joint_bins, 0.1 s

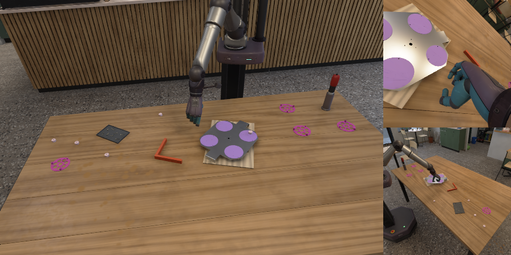R joints 17 54 -2 78 17 26 -31, 638 -161 74, -24 -2 -97, 97 -2 -24, 17, tips 17 25 107, 17 69 108, 6 44 74, -10 40 66, -21 39 59. Torso joints 680. Base. Camera 1681 -10 877, -77 -14 -62, -14 99 -4

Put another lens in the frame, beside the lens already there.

142 129 135 127 130 129 117 46 128 128 128 128 128 128 128 128 128 128 128 128 128 128 128 128 128 128 128
